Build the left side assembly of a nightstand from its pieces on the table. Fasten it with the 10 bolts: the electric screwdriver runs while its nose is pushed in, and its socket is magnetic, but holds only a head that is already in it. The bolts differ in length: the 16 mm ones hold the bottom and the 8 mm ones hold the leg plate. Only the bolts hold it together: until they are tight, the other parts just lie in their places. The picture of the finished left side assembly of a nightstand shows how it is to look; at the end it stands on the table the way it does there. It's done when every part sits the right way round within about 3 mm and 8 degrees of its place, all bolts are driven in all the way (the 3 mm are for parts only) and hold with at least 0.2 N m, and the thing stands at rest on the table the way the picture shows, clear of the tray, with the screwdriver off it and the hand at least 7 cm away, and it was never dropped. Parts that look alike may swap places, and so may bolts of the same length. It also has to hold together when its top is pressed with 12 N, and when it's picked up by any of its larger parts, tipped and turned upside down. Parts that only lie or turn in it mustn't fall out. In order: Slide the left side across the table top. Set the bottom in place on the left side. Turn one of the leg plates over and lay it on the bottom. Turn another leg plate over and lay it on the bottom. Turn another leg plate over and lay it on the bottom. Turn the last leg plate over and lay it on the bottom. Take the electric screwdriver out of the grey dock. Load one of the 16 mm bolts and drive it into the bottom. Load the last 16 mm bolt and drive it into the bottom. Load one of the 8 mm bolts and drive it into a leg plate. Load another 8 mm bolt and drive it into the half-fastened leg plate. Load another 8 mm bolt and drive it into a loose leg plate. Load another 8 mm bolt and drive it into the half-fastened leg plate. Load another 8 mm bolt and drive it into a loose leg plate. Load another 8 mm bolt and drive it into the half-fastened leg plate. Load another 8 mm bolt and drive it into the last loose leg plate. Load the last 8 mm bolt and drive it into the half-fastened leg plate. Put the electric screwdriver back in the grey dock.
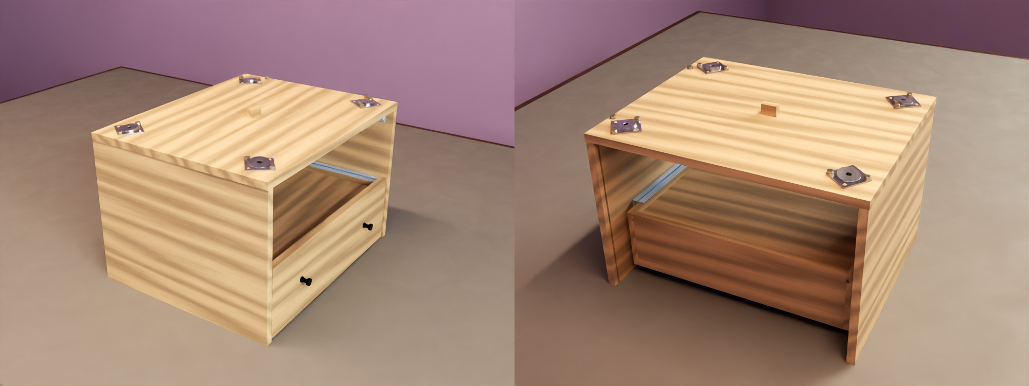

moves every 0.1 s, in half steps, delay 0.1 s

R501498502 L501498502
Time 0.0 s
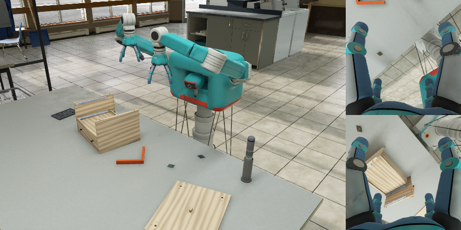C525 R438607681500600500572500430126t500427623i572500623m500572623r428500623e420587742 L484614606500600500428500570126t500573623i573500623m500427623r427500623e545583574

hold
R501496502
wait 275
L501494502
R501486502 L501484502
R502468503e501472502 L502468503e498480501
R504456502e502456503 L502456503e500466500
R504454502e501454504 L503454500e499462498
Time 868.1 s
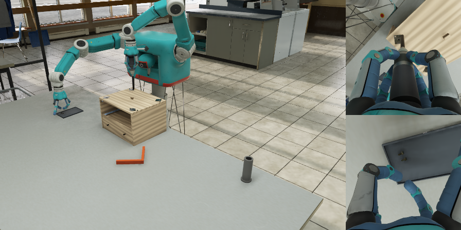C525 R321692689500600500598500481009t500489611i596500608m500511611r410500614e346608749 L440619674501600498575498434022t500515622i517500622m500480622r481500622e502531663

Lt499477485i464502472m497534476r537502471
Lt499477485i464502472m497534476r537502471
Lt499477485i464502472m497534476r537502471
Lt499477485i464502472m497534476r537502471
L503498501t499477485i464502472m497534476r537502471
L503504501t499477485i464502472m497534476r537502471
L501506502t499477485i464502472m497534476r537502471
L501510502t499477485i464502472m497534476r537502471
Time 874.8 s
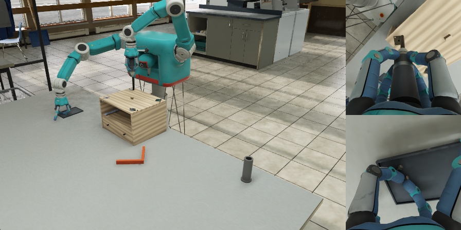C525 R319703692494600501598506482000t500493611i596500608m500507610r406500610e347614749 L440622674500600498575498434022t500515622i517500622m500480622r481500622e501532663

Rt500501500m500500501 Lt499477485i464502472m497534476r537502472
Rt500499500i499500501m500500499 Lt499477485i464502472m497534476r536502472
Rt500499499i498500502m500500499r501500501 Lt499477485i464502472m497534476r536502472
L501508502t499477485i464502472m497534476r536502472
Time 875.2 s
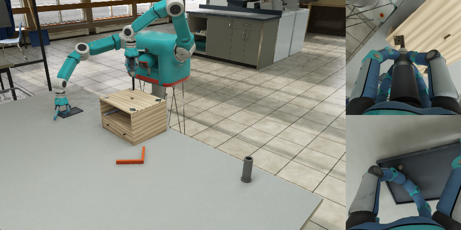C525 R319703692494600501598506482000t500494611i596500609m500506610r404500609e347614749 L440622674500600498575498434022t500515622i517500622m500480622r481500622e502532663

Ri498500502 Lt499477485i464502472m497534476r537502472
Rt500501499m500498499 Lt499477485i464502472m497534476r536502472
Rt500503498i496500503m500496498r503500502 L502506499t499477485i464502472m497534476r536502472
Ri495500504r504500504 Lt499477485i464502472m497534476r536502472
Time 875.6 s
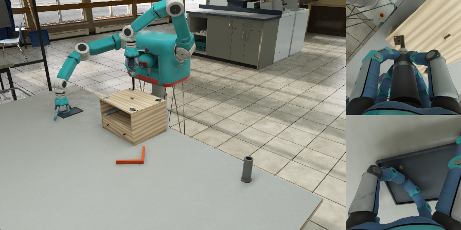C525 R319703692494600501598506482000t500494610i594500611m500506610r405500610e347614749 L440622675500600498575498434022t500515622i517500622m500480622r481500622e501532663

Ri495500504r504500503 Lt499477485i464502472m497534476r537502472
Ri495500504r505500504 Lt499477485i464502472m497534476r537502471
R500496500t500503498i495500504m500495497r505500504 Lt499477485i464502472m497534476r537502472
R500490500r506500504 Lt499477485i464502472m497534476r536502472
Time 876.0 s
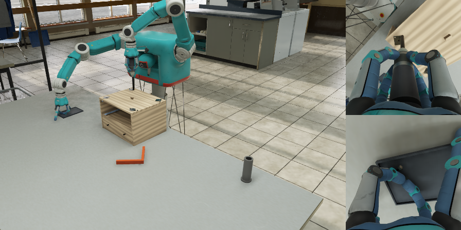C525 R319703692494600501598506482000t500494610i590500614m500506610r409500613e347614749 L440622674500600498575498434022t500515622i517500622m500480622r481500622e501532663

R500482500t500504498 Lt499477485i464502472m497534476r536502472
R501476502m500494496r504500503 Lt499477485i464502472m497534476r537502472
R506472506499500498500r505500503 Lt499477485i464502472m497534476r537502471
R510476512498500494500 Lt499477485i464502472m497534476r537502472
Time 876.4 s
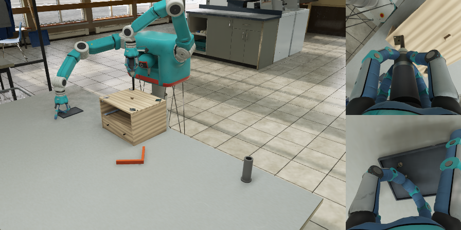C525 R320701692494600501598506482000t500495611i586500617m500506610r415500617e346612749 L440622674500600498575498434022t500515622i517500622m500480622r481500622e501532663

R516488518497500492500r502500501 Lt499477485i464502472m497534476r536502472
R516500518497500492500r502500501 Lt499477485i464502472m497534476r536502472
R513510513r502500501 Lt499477485i464502472m497534476r537502472
R509516506501500497500i499500500 Lt499477485i464502472m497534476r537502472
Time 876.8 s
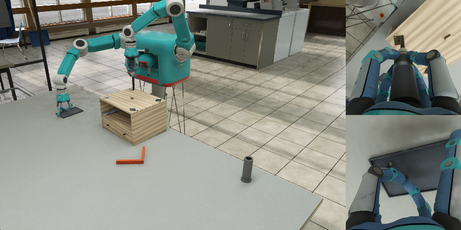C525 R323699695499600500598501481000t500495611i585500617m500506610r419500620e344608754 L440622674500600498575498434022t500515622i517500622m500480622r481500622e501532663

R504516502r502500501 Lt499477485i464502472m497534476r537502472
R501512502 Lt499477485i464502472m497534476r537502472
R500506500i496500503r502500501 Lt499477485i464502472m497534476r537502472
R500504500i494500503 Lt499477485i464502472m497534476r536502472
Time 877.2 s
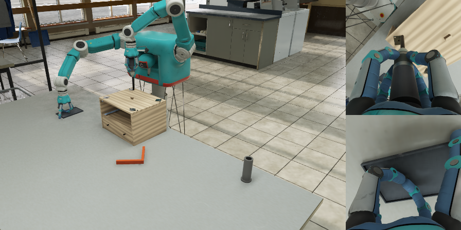C525 R324702696500600500598500481000t500495611i585500617m500506610r420500620e344610754 L440622674500600498575498434022t500515622i517500622m500480622r481500622e501532663

Ri495500503 Lt499477485i464502472m497534476r536502472
Ri497500502 Lt499477485i464502472m497534476r536502472
Ri495500503 Lt499477485i464502472m497534476r537502472
Ri495500503 Lt499477485i464502472m497534476r537502472
Ri497500502 Lt499477485i464502472m497534476r536502472
Ri496500502 Lt499477485i464502472m497534476r536502472
Rt500502499i498500501m500496498r501500501 Lt499477485i464502472m497534476r536502472
Rt500501500i499500500m500499500r501500500 Lt499477485i464502472m497534476r537502472
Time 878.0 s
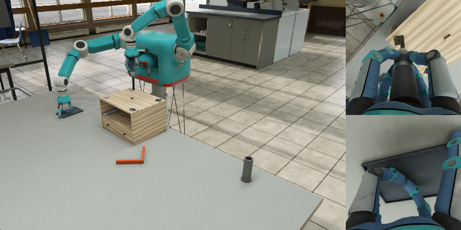C525 R323702696500600499598500482000t500495611i585500617m500506610r420500620e344611754 L440622674500600498575498434022t500515622i517500622m500480622r481500622e501532663

Rt500499500m500501500r501500500 Lt499477485i464502472m497534476r537502472
Rt500497500i499500501m500503500r501500500 Lt499477485i464502472m497534476r536502472
Rt500495500i501500500m500505500 Lt499477485i464502472m497534476r536502472
Rm500504500r501500501 Lt499477485i464502472m497534476r537502472
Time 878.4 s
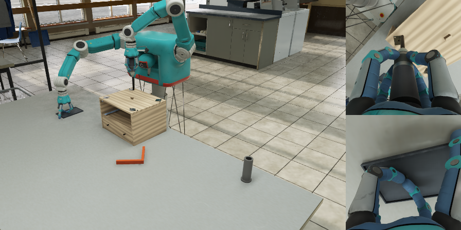C525 R323702696500600499598500482000t500494611i586500617m500507611r420500620e344611754 L440622674500600498575498434022t500515622i517500622m500480622r481500622e501532663

Ri498500501m500502500 Lt499477485i464502472m497534476r537502472
Lt499477485i464502472m497534476r536502472
Lt499477485i464502472m497534476r536502472
Ri498500502 Lt499477485i464502472m497534476r536502472
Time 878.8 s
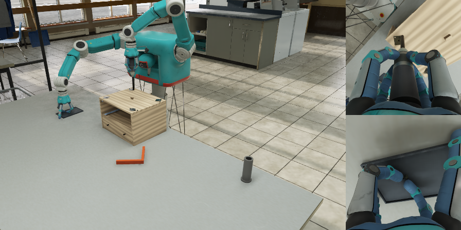C525 R323702696500600499598500482007t500490611i586500617m500510611r420500620e344611755 L440622674500600498575498434022t500515622i517500622m500480622r481500622e501532663

Lt499477485i464502472m497534476r537502472
Ri497500502 Lt499477485i464502472m497534476r537502472
Lt499477485i464502472m497534476r536502472
Lt499477485i464502472m497534476r536502472
Ri497500502 Lt499477485i464502472m497534476r536502472
R503502501r502500501 Lt499477485i464502472m497534476r537502472
R503504501i496500502 Lt499477485i464502472m497534476r537502472
R502506503 Lt499477485i464502472m497534476r536502472
R502508503 Lt499477485i464502472m497534476r536502472
R502508503 Lt499477485i464502472m497534476r536502472
Ri495500503r504500502 Lt499477485i464502472m497534476r537502472
Ri496500502 Lt499477485i464502472m497534476r536502472
L501508502t499477485i464502472m497534476r536502472
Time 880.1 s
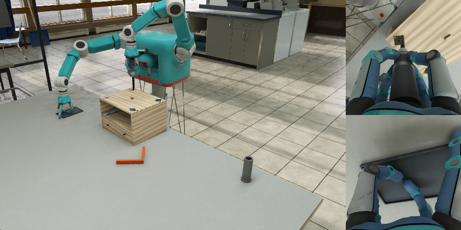C525 R324703696499600499598500482007t500490611i585500617m500510611r418500619e343611755 L440622674500600498575498434022t500515622i517500622m500480622r481500622e501532663

Rr505500503 Lt499477485i464502472m497534476r536502472
Ri498500502 Lt499477485i464502472m497534476r536502472
Rr506500503 L502506499t499477485i464502472m497534476r536502472
Ri497500503r506500503 Lt499477485i464502472m497534476r536502472
R502510503i494500504r506500503 Lt499477485i464502472m497534476r536502472
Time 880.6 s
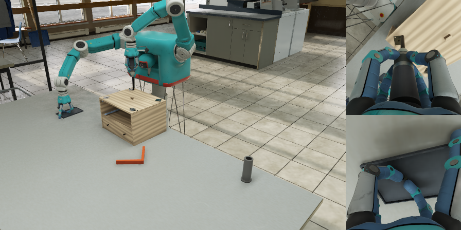C525 R324703696499600499598500482007t500490611i586500617m500510611r419500619e343611755 L440622675500600497575498434022t500515622i517500622m500480622r481500622e501532663

Ri495500503 L500508500t499477485i464502472m497534476r537502472
Ri495500503 Lt499477485i464502472m497534476r536502472
R502512503r506500504 Lt499477485i464502472m497534475r536502472
Ri495500503r507500504 Lt499477485i464502472m497534476r536502472
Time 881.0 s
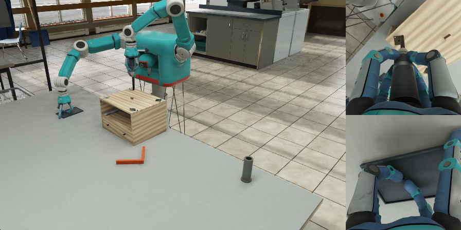C525 R324703696499600499598500482007t500490611i585500618m500510611r419500619e344611755 L440622674500600498575498434022t500515622i517500622m500480622r481500622e501532663

Ri496500503r507500504 Lt499477485i464502472m497534476r536502472
Ri495500503r506500503 Lt499477485i464502472m497534476r536502472
Ri496500502 Lt499477485i464502472m497534476r536502472
Lt499477485i464502472m497534476r536502472
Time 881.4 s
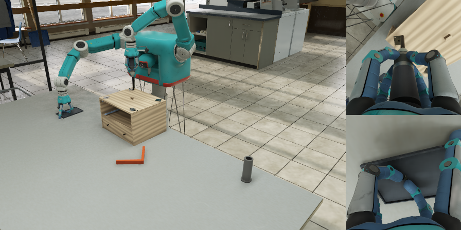C525 R324703696499600499598500482007t500490611i585500617m500510611r419500620e344611755 L440622675500600497575498434022t500515622i517500622m500480622r481500622e501532663

Rt500503500i508500493m500497501r488500491 Lt499477485i464502472m497534476r536502472
Rt500505500i510500492m500496501r486500490 Lt499477485i464502472m497534476r536502472
Rt500505500i510500492m500495500r486500490 Lt499477485i464502472m497534476r536502472
Rt500505500m500495500 Lt499477485i464502472m497534476r537502472
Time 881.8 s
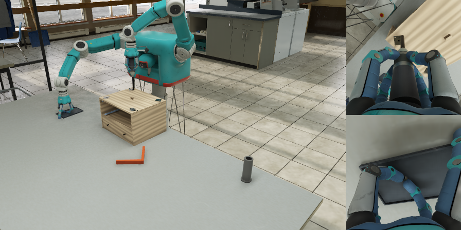C525 R324703696500600499598500482002t500492611i590500613m500508611r411500615e344611755 L440622674500600498575498434022t500515622i517500622m500480622r481500622e501532663

Rt500499500i502500498m500501500 Lt499477485i464502472m497534476r537502472
Ri500500501r500500499 Lt499477485i464502472m497534476r536502472
Lt499477485i464502472m497534476r536502472
Rt500499501i498500502 L503506501t499477485i464502472m497534476r537502472
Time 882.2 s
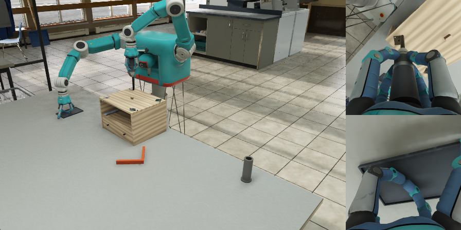C525 R324704696500600500598500481000t500494610i595500609m500506610r405500610e344611754 L440622674500600498575498434022t500515622i517500622m500480622r481500622e501532663

Rr499500499 Lt499477485i464502472m497534476r537502472
Lt499477485i464502472m497534476r536502472
Lt499477485i464502472m497534476r536502472
Lt499477485i464502472m497534476r536502472
Lt499477485i464502472m497534476r536502472
Rt500500501m500499501 Lt499477485i464502472m497534476r536502472
Rt500502500i496500503m500496499r499500499 Lt499477485i464502472m497534476r536502472
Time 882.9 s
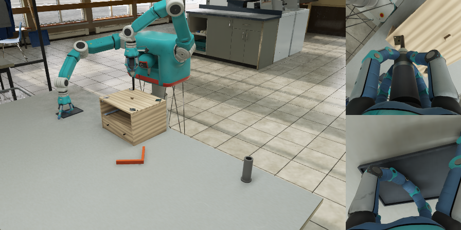C525 R324704696500600500598500481000t500494609i594500611m500506609r408500612e344612754 L440622674500600498575498434022t500515622i517500622m500480622r481500622e501532663

Ri495500504r501500501 Lt499477485i464502472m497534476r536502472
Rt500502499i495500504m500496498r502500501 Lt499477485i464502472m497534476r536502472
Rt500503498i495500504m500495497r503500502 Lt499477485i464502472m497534476r536502472
R499498503i495500504r504500503 Lt499477485i464502472m497534476r536502472
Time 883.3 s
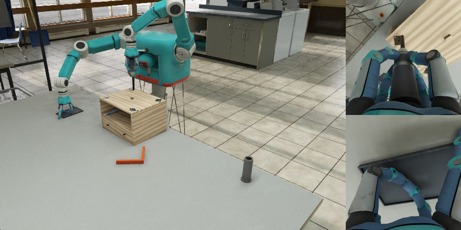C525 R324704696500600500598500481000t500494610i591500613m500506610r409500613e344611754 L440622674500600498575498434022t500515622i517500622m500480622r481500622e501532663

R501492502i495500504r506500504 Lt499477485i464502472m497534476r536502472
R501480502i495500504 Lt499477485i464502472m497534476r536502472
R498472501r506500504 Lt499477485i464502472m497534476r537502472
R500470500r506500503 Lt499477485i464502472m497534476r537502472
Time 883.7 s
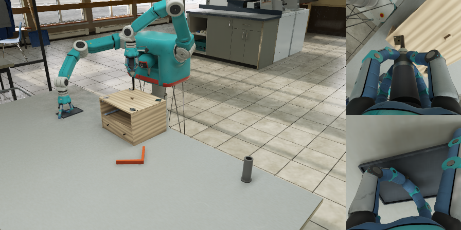C525 R324702697500600500598500481000t500494610i587500616m500506610r414500616e343610755 L440622674500600498575498434022t500515622i517500622m500480622r481500622e502532663

R501476502r505500503 Lt499477485i464502472m497534476r536502472
Rr504500502 Li464502471m497534475r536502472
R500494500r504500502 Lt499477485i464502472m497534476r536502472
Lt499477485i464502472m497534476r536502472
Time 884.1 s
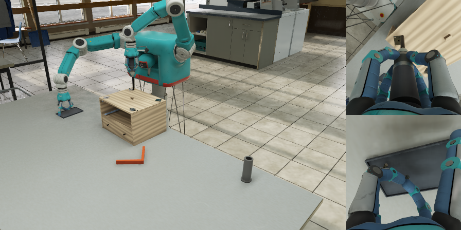C525 R324698697500600500598500481000t500494610i585500617m500506610r419500620e343607756 L440622674500600498575498434022t500515622i517500622m500480622r481500622e502532663

Rr503500501 Lt499477485i464502472m497534476r536502472
Rr503500501 Lt499477485i464502472m497534476r536502472
Lt499477485i464502472m497534476r536502472
Lt499477485i464502472m497534476r536502472
Lt499477485i464502472m497534476r536502472
Lt499477485i464502472m497534476r536502472
Lt499477485i464502472m497534476r536502472
Lt499477485i464502472m497534476r536502472
Lt499477485i464502472m497534476r536502472
Lt499477485i464502472m497534476r536502472
Lt499477485i464502472m497534476r536502472
Lt499477485i464502472m497534476r536502472
Lt499477485i464502472m497534476r536502472
Rm500494496 Lt499477485i464502472m497534476r536502472
Lt499477485i464502472m497534476r536502472
Lt499477485i464502472m497534476r536502472
Lt499477485i464502472m497534476r536502472
Lt499477485i464502472m497534476r536502472
Lt499477485i464502472m497534476r536502472
Lt499477485i464502472m497534476r536502472
Lt499477485i464502472m497534476r536502472
Lt499477485i464502472m497534476r536502472
Lt499477485i464502472m497534476r536502472
Lt499477485i464502472m497534476r536502472
Lt499477485i464502472m497534476r536502472
Lt499477485i464502472m497534476r536502472
Lt499477485i464502472m497534476r536502472
Lt499477485i464502472m497534476r536502472
Lt499477485i464502472m497534476r536502472
Lt499477485i464502472m497534476r536502472
Rt500503498 Lt499477485i464502472m497534476r536502472
Lt499477485i464502472m497534476r536502472
Lt499477485i464502472m497534476r536502472
Lt499477485i464502472m497534476r536502472
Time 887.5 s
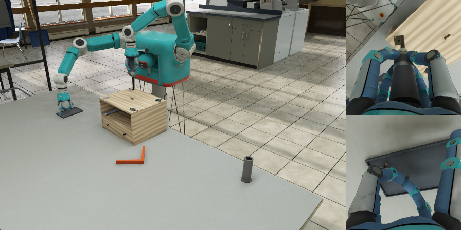C525 R324698697500600500598500481000t500494610i585500617m500506610r425500622e343607756 L440622674500600498575498434022t500515622i517500622m500480622r481500622e502532663

Lt499477485i464502472m497534476r536502472
Lt499477485i464502472m497534476r536502472
Lt499477485i464502472m497534476r536502472
Lt499477485i464502472m497534476r536502472
Lt499477485i464502472m497534476r536502472
Lt499477485i464502472m497534476r536502472
Lt499477485i464502472m497534476r536502472
R503490501500508500500 Lt499477485i464502472m497534476r536502472
R503480501500520500500 L501502502t499477485i464502472m497534476r536502472
R504468499500542500500 L503496501t499477485i464502472m497534476r536502472
R508460502500562500500e499462503 L503490501t499477485i464502472m497534476r536502472
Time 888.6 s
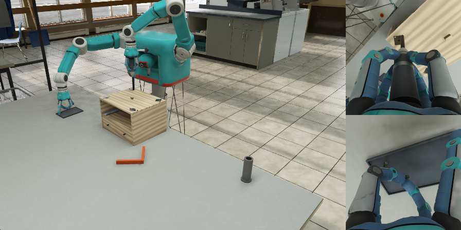C525 R324695696500600500596500471000t500494610i585500617m500506610r425500622e342606756 L440621674501600498575498434022t500515622i517500622m500480622r481500622e502532663

R516452502500580500500 L501482502500502500500t499477485i464502472m497534475r536502472e505496504
R522450500500590500500e501452502 L499474503t499477485i464502472m497534475r537502472
R531454504501588497500 L497456502500510500500t499477484i464502471m497534475r537502471e517504501
R538448499499580496500e505450504 L488444503501518502500t499477484i464502471m497534475r537502471
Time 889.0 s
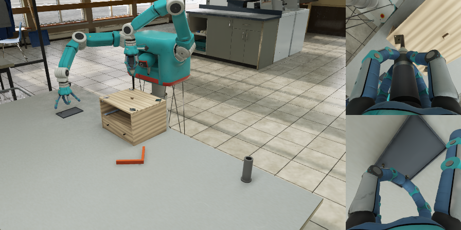C525 R328685696500600500562500422000t500494610i585500617m500506610r425500622e342597757 L440617674501600498574498433022t500515622i517500622m500480622r481500622e502530664

R548460504504564488500 L479446504502528503500t499477485i464502472m497534475r536502472e506514491
R548452497501548483500 L462442504502538503500t499477485i464502472m497534475r536502472
R546466501500532474500 L448454505502542503500t499477484i464502471m497534475r537502471
R540480503501522468500 L438468507502544503500t499477484i464502471m497534475r537501471
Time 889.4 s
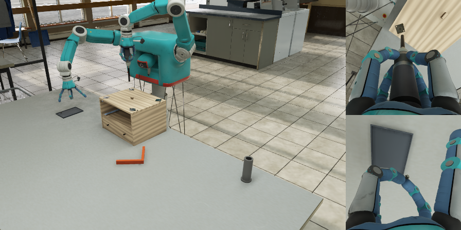C525 R338677696510600499522497403000t500494610i585500617m500506610r425500622e343587758 L433606675499600500556500417022t500515622i517500622m500480622r481500622e503532662

R535484499500518467500 L431478507503546505500t499477484i464501471m497534475r537502471
R533486500497518466500 L429488508502546506500t499477485i464501472m497534475r536502472
R532486501495518467500 L429498508502544506500t499477485i464501472m497534475r536502472
R533488503495518467500 L430504510502544506500t499477484i464501471m497534475r537501471
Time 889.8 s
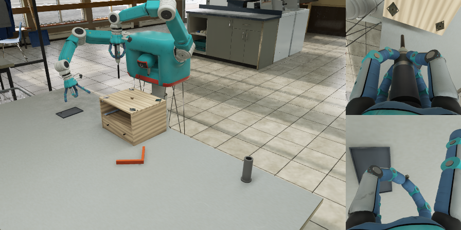C525 R346674696534594495507492401000t500494610i585500617m500506610r425500622e341590762 L418603676495600502525503403022t500515622i517500622m500480622r481500622e492537660

R533488500493518467500 L431514507500544507500t499477484i464501471m497534475r537501471
R535490499493520467500 L432522506500544507500t499477484i464501471m497534475r537501471
R533492500491520468500 L438532507500544507500t499477485i464501472m497534475r536501472
R533494500488520467500 L443538508498546508500t499477485i464501472m497534475r536501472
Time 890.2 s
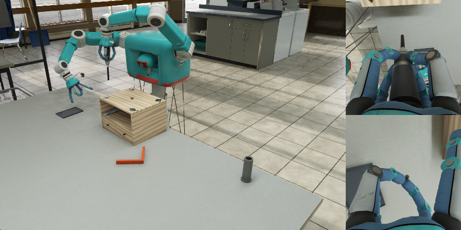C525 R354672695554582484489488401000t500494610i585500617m500506610r425500622e339595767 L402608678492600505492505400022t500515622i517500622m500480622r481500622e479545660

R535494499486520468500 L454548506498544508500t499477484i464501471m497534475r537501471
R535494499488520470500 L461554506498542508500t499477484i464501471m497534475r537501471
R533494500487522473500 L472556504500536507500t499477484i464501471m497534475r537501471
R532496498487524473500 L481552503500528507500t499477485i464501472m497534476r536501472
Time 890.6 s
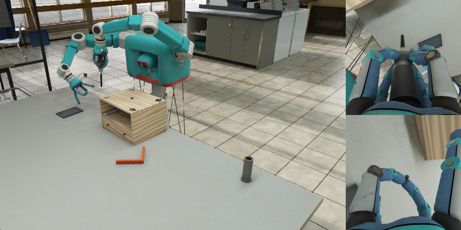C525 R361671694568566467471483406000t500494610i585500617m500506610r425500622e337602774 L392619679489599507460502408022t500515622i517500622m500480622r481500622e469555658

R531498499485526474500 L491538504501518504500t499477485i464501472m497534476r536501472
R529498497485526477500 L498522504499510503500t499477484i464501471m497534475r537501471
R531498496482522476500 L499508503t499477484i464501472m497534475r537501471
R534498494481516474500 Lt499477484i464501471m497534475r537501471
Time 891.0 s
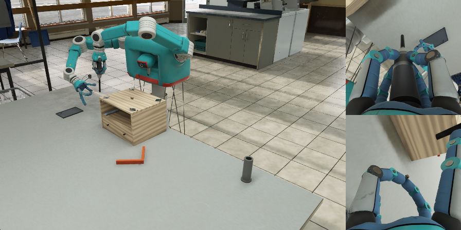C525 R368670693571548448451481415000t500494610i585500617m500506610r425500622e336608783 L390628679487599509449501414022t500515622i517500622m500480622r481500622e466561656

R538500492481510474500 Lt499477484i464501471m497534475r537501471
R540502488478506474500 Lt499477485i464501472m497534476r536501472
R541502483479504475500 Lt499477485i464501472m497534476r536501472
R544502476481502479500 Lt499477484i464501471m497534475r537501471
